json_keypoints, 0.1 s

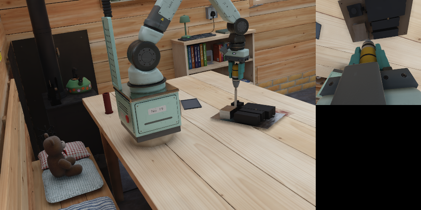R 420 -50 212, -4 5 -100, 44 -90 -7, 36. Camera -417 -1296 622, 32 89 -33, 92 -37 -11
{"arm": {"points": [424.8, -56.3, 331.9, 407.9, -25.0, 214.0, 432.3, -74.8, 210.3]}}

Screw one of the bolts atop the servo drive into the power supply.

{"arm": {"points": [422.9, -55.6, 313.9, 413.6, -40.2, 194.8, 422.4, -58.1, 193.5]}}
